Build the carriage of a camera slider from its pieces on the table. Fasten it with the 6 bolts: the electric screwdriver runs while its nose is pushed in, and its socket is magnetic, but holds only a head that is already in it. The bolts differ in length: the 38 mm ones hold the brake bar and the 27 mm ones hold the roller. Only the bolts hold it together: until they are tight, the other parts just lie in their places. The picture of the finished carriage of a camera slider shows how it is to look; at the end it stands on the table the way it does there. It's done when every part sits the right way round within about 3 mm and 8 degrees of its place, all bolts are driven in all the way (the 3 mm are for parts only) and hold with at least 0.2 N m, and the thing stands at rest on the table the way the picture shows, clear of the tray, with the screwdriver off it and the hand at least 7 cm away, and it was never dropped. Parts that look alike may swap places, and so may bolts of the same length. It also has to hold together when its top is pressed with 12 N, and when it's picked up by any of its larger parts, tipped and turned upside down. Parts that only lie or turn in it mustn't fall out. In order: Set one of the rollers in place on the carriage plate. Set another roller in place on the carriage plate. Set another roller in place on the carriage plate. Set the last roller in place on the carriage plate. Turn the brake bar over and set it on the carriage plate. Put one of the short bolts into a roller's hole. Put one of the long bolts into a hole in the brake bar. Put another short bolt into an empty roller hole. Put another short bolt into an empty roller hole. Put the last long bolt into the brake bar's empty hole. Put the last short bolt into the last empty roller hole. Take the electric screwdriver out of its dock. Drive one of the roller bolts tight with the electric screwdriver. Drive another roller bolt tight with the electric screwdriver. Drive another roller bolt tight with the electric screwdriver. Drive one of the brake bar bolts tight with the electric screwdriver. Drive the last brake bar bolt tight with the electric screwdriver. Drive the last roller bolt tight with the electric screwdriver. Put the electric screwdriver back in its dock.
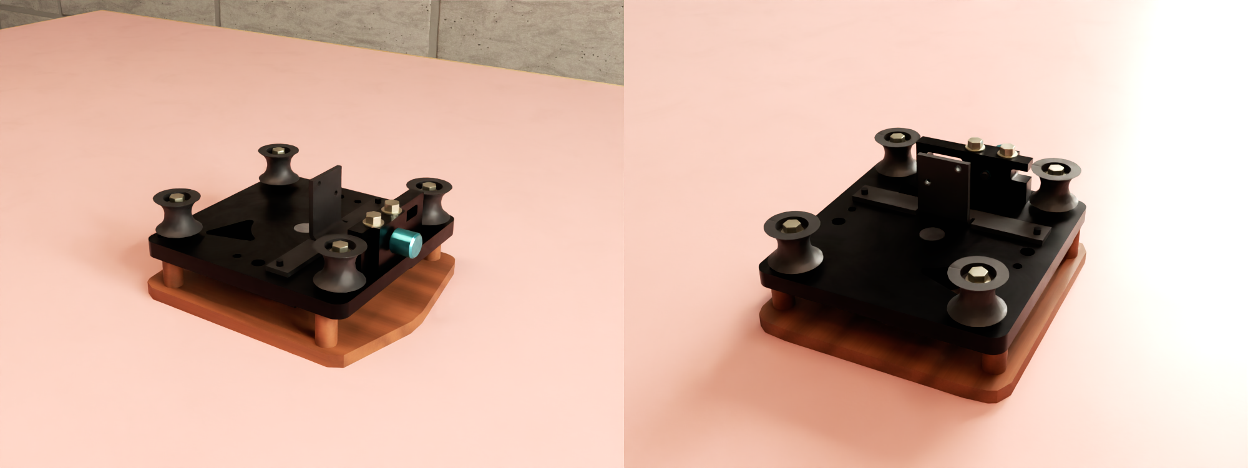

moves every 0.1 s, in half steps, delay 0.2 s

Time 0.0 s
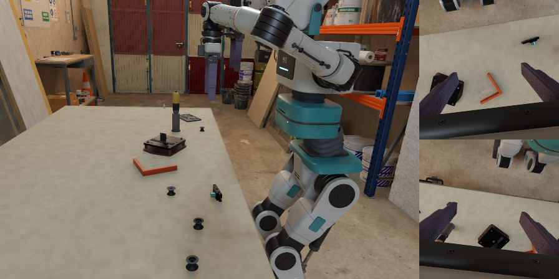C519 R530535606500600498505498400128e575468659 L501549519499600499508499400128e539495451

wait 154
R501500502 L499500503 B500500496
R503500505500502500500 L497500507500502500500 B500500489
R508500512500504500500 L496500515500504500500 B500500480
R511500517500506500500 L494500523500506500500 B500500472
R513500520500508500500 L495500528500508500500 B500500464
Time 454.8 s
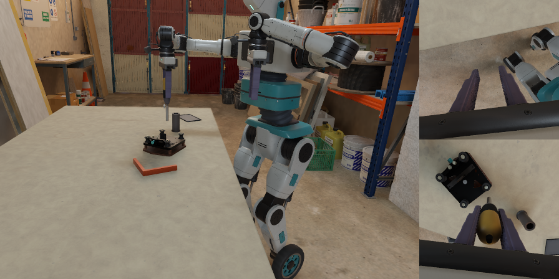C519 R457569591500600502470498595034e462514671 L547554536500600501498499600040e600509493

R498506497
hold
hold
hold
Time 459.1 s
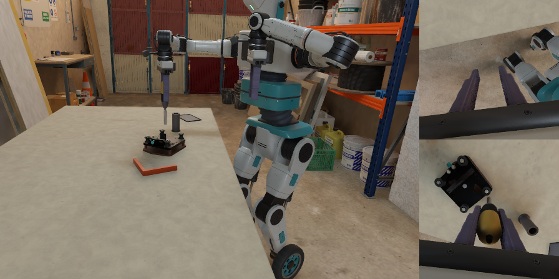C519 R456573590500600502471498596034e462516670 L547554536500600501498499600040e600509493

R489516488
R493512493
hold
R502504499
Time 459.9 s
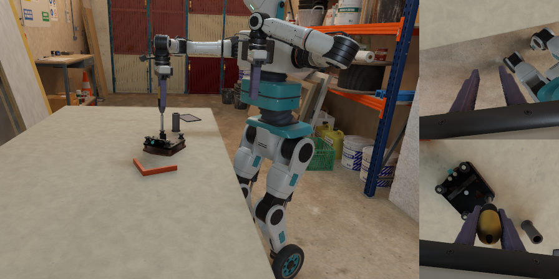C519 R453577586498600501471498596034e462518667 L547554536500600501498499600040e600509493

R498516501
R500516500
R500518500
R499520503
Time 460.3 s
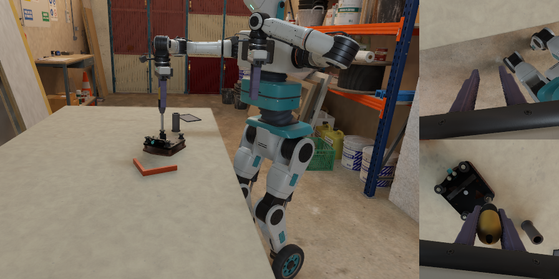C519 R453578586499600501471498596034e462518667 L547553536500600501498499600040e600509493

hold
R500514500
hold
hold
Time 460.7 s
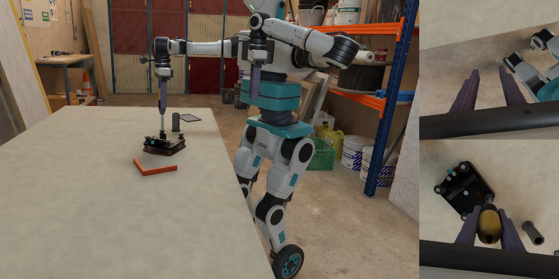C519 R453579586498600501471498596034e462519667 L547554536500600501498499600040e600509493

hold
hold
hold
hold
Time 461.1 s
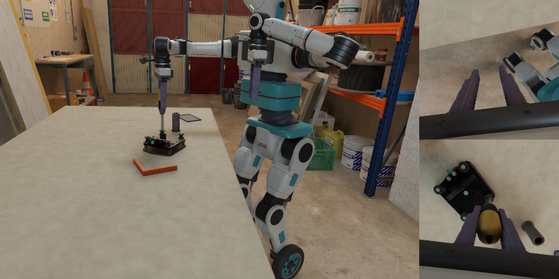C519 R453579586498600502471498596034e462519667 L547554536500600501498499600040e600509493

hold
hold
R498512501
hold
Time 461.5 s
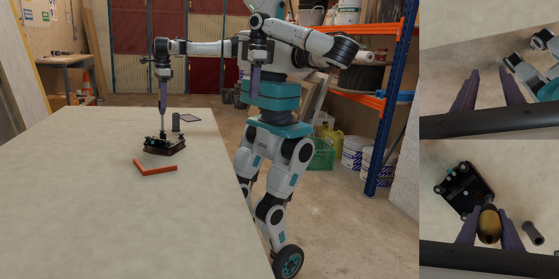C519 R453580586498600502471498596034e462519667 L547554536500600501498499600040e600509493

R498512501
hold
R498514501
hold
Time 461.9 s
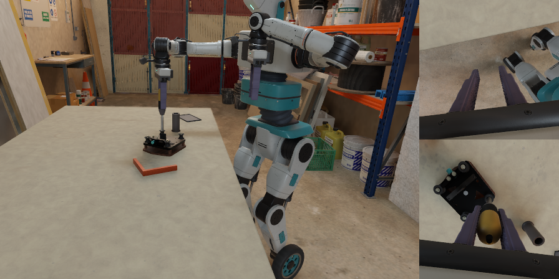C519 R453580586499600502471498596034e462519667 L547554536500600501498499600040e600509493

hold
hold
hold
hold
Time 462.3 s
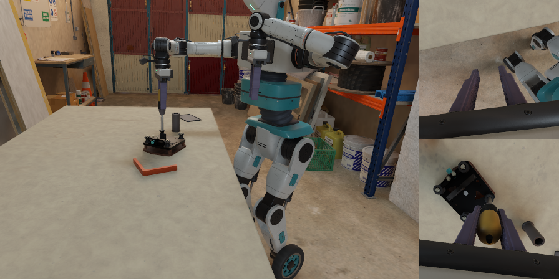C519 R453580586499600501471498596034e462519667 L547554536500600501498499600040e600509493

R500514500
hold
hold
hold
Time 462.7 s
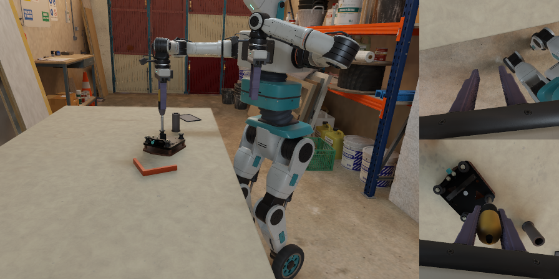C519 R453580586499600502471498596034e462519667 L547554536500600501498499600040e600509493

hold
hold
hold
hold
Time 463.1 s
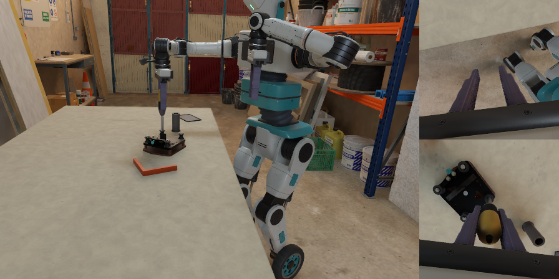C519 R453580586498600502471498596034e462519667 L547554536500600501498499600040e600509493

hold
hold
R500512500
R502512499
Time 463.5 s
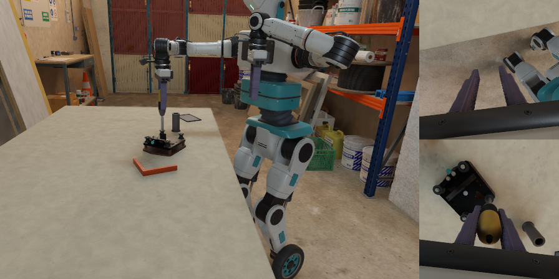C519 R453581586498600502471498596034e462519667 L547554536500600501498499600040e600509493

hold
R500512500
hold
hold
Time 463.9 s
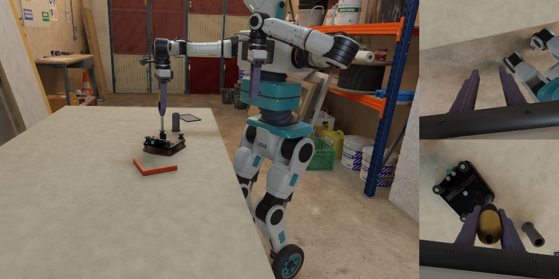C519 R453581586498600502471498596034e462519667 L547553536500600501498499600040e600509493

hold
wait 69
R500506500
R501496502
R503482501
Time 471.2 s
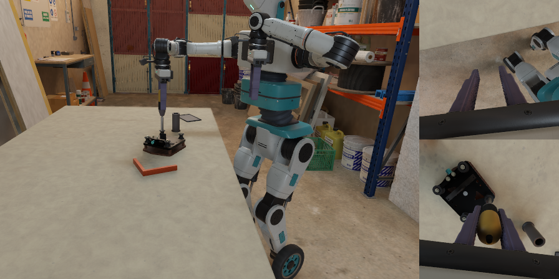C519 R453581586498600502471498596034e462519667 L547554536500600501498499600040e600509493

R507472500
R517462493e499478496
R532468486
R549482479
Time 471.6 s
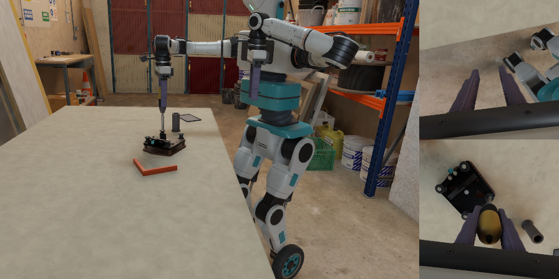C519 R454576586498600501471498596034e462518667 L547554536500600501498499600040e600509493

R560490474
R565492471
R560496471
R551506475
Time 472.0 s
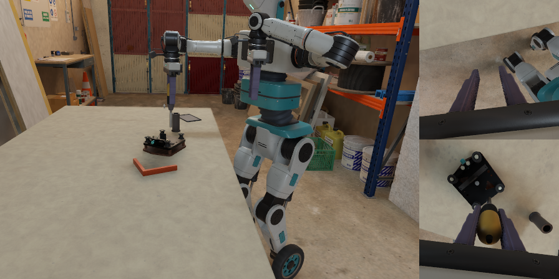C519 R467573580498600502471498596034e462516661 L547554536500600501498499600040e600509493

R538514482
R521520488
R508520494e501504497
R502512499
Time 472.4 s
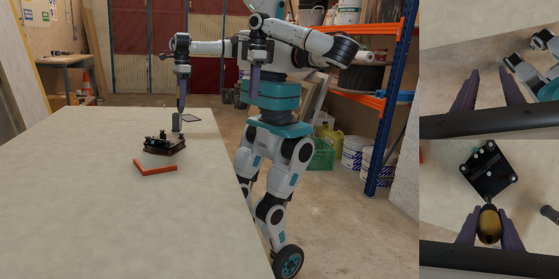C519 R475575576498600501471498596034e463517656 L547554536500600501498499600040e600509493

R498506501
R499506503
R499510503
R499512503
